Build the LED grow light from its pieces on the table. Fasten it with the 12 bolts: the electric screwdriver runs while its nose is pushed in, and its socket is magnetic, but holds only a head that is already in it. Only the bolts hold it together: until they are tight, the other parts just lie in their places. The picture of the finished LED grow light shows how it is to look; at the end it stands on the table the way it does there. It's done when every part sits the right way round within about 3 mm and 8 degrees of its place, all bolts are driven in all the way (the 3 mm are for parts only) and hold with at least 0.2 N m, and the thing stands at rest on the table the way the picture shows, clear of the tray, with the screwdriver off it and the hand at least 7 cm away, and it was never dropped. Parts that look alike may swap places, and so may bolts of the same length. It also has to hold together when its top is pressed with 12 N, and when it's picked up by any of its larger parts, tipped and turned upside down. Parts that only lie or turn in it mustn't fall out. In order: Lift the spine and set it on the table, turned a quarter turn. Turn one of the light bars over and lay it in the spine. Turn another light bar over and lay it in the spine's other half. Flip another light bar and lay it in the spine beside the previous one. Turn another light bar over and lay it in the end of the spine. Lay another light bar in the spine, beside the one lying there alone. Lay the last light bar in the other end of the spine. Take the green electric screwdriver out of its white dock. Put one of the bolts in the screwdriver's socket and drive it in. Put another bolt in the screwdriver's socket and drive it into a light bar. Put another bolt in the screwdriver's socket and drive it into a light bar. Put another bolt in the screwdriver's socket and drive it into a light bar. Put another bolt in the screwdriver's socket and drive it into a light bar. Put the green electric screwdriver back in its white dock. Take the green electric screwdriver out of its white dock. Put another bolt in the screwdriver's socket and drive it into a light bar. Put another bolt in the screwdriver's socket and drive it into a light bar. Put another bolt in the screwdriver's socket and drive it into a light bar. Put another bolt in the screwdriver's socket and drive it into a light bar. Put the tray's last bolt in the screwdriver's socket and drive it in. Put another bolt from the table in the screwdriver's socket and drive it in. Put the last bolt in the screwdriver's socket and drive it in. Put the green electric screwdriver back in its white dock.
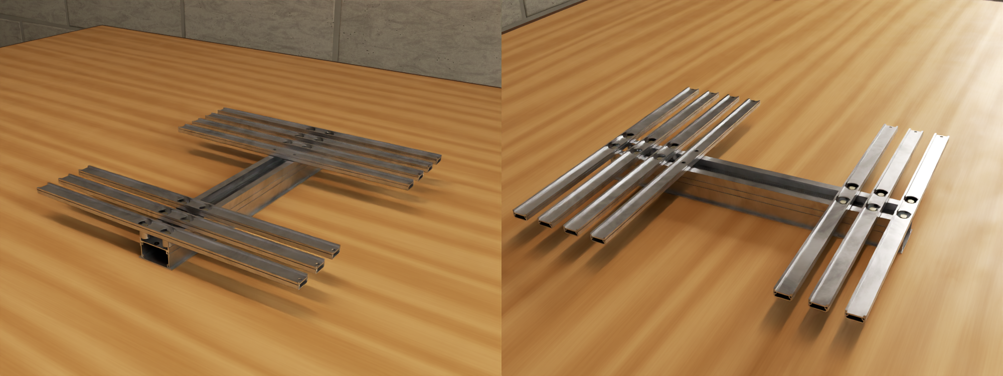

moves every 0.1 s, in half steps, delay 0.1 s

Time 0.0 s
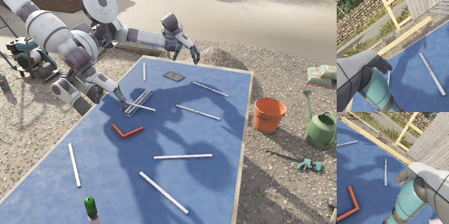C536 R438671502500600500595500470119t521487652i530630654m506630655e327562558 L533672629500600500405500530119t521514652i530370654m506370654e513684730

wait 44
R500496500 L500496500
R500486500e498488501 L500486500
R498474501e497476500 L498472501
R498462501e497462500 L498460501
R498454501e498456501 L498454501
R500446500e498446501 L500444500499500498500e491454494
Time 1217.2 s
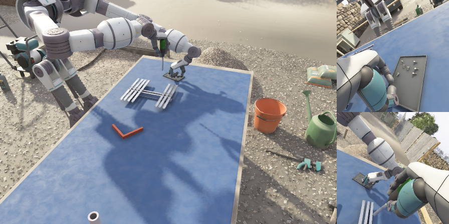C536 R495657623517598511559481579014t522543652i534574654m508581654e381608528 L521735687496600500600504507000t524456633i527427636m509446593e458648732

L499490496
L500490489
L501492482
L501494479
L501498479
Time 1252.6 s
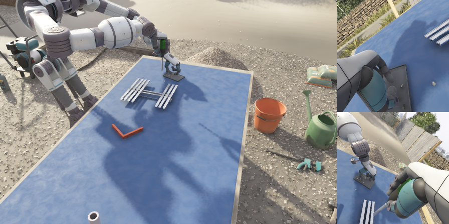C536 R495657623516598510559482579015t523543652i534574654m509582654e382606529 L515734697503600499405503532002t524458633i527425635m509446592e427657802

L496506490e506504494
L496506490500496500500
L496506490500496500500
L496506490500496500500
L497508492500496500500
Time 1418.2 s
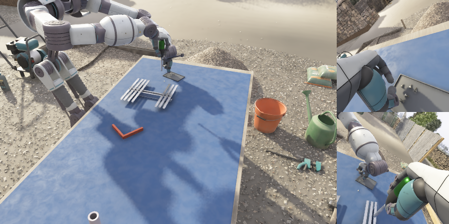C536 R495657622510599513560483579021t521535653i534578655m509577654e384599530 L505733708499600503527503404000t524457633i527427635m509446593e453650769

L509506503
L510506504500504500500
L509506503
Rm500492497 L510506504501504499500
L509506503
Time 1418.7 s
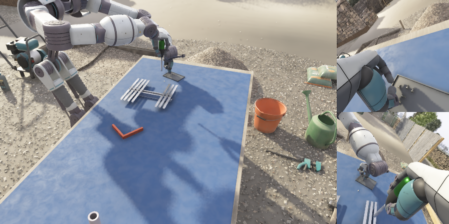C536 R495657622510599513560483579021t521535653i534578655m509577654e384599530 L507735708499600504525504403000t524457633i527427635m509446593e454650768

L509506503500504500500
Rt503527491 L509506503
L509508503500504500500
L509508503
Rt504527491 L504508501
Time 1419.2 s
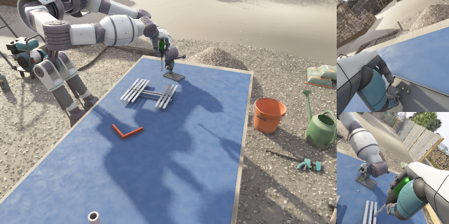C536 R495657622510599513560483579021t521535653i534577655m509577654e384599530 L509736709499600504522504403000t524457633i527427635m509446593e454650767

L503508500e503496497
L500508500
L501506501
L500504500
L500504500
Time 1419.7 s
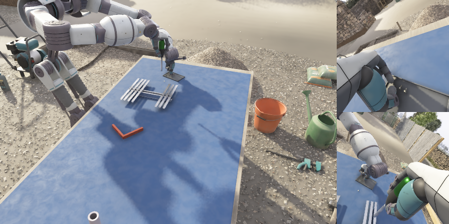C536 R495657622510599513560483579021t521535653i534577655m509577654e384599530 L510738709499600504522504402000t524457633i527427635m509446593e454650766

hold
L499504499
hold
L500504500
hold
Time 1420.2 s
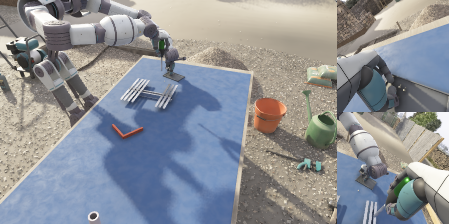C536 R495657622510599513560483579021t521535653i534577655m509577654e383599530 L510739709499600504522504402000t524457633i527427635m509446593e454650766

Ri497482493 L499504501
L500500500i499499500
hold
hold
hold
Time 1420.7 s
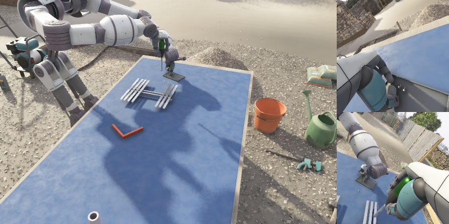C536 R495657622510599513560483579021t521535653i534577655m509577654e384599530 L510739709499600504522504402001t524457633i527426635m509446593e454650766

hold
hold
Rt504528491m500491497
Rm500491496
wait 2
L499500501
L499502501
Lt500496500i500504500
Rt505528490 Lt500495500
Li501504500
Rt505529490 Lt500496500i501504500
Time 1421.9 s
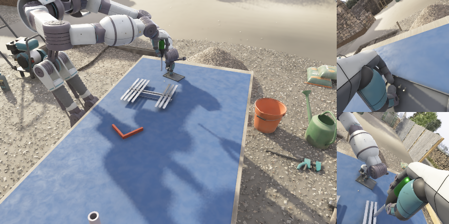C536 R495657622510599513560483579021t522535653i534577655m509577654e383599530 L510739709499600504522504402000t524453633i527430635m509446593e454650766

Ri497481493m499490496 Li500504500
Rt504530490 Lt500497500i500504500
Lt500500499i500501500
Lt500499499i500501500m500500497
Lm500500496
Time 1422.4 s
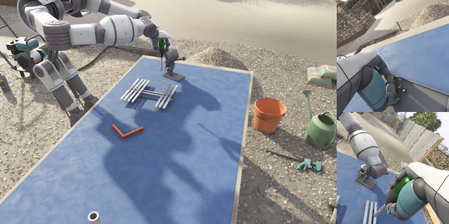C536 R495657622510599513560483579021t521536653i534577655m509577654e384599530 L510739709499600504522504402000t524451633i528433635m509446592e454650766

Rt505529490 Lm500500496
Lm500500497
Lm500500497
hold
hold
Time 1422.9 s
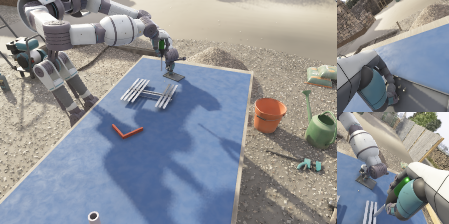C536 R495657622510599513560483579021t521536653i534577655m509577654e384599530 L510739709499600504522504402000t524451633i528433635m509446586e454650766

Lt500498499
Lt501496498i501503498m500500499
Lt501495498i501504498m500500497
L500500500m500500496
L500498500m500500496
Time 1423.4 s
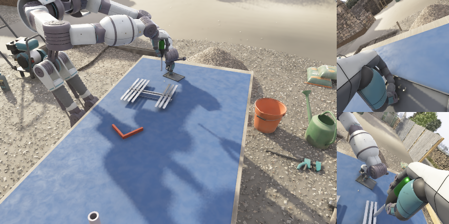C536 R495657622510599513560483579021t521535653i534577655m509577654e383599530 L510739709499600504522504402000t524449632i528435634m509446583e454650766

L500494500i500503499m500499497
L500494500m500499497
L500492500t500496498m500499498
L500492500
L500488500t501496498
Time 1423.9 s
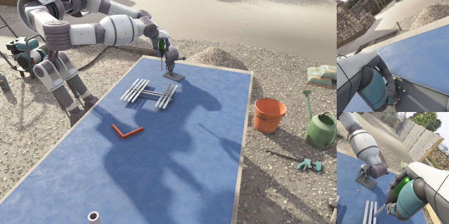C536 R495657622510599513560483579021t521535653i534577655m509577654e383599530 L510738709499600504522504402000t524449632i528435634m509444579e454650766

L500488500
hold
hold
L499500501
hold
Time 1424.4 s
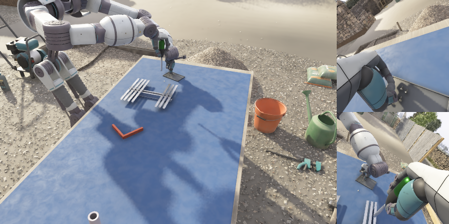C536 R495657622510599513560483579021t521535653i534577655m509577654e383599530 L510736709499600504522504402000t524449632i528435634m509444579e454649767

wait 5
Lt500499499i500499500m500501504
Rm500491496 Lt500504500i499495501m500502509
Lt500507501i499492502m499499510
Lm499500508
Lm500500503
Li500499500m500500502
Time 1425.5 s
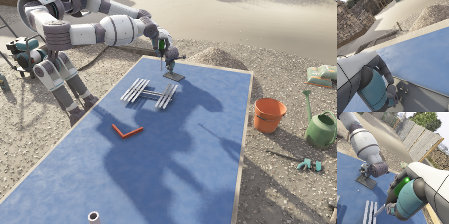C536 R495657622510599513560483579021t522535653i534577655m509577654e383599530 L510736709499600504522504402000t524456633i527427636m508445591e454649767

Lm500500502
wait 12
L500498500
L500496500
L500492500
L499490499
L494488497
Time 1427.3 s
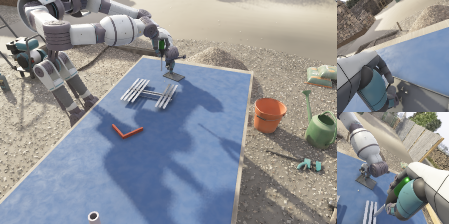C536 R495657622510599513560483579021t522535653i534577655m509577654e383599530 L510735709499600504522504402000t524456633i527427636m508446593e454649767

L489490498
L483492498
L481496496
L481496496
L484498496
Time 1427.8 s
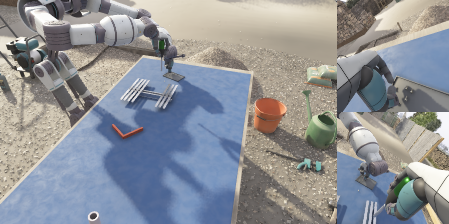C536 R495657622510599513560483579021t522535653i534577655m509577654e383599530 L506733708499600504522504402000t524456633i527427636m508446593e454649769

L489498498
L493500499
hold
hold
hold
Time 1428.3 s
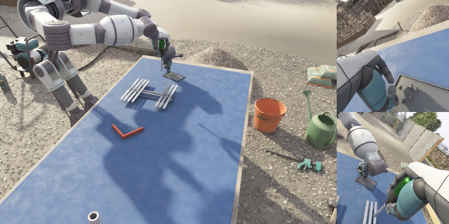C536 R495657622510599513560483579021t522535653i534577655m509577654e383599530 L504733708499600504522504402000t524456633i527427636m508446593e453649769

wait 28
Ri496480492
hold
hold
Rt505530490
hold
hold
hold
hold
hold
hold
hold
hold
hold
hold
hold
hold
hold
hold
hold
hold
hold
hold
hold
hold
hold
hold
hold
hold
hold
hold
hold
L500500500500504500500
L499500499500510500500
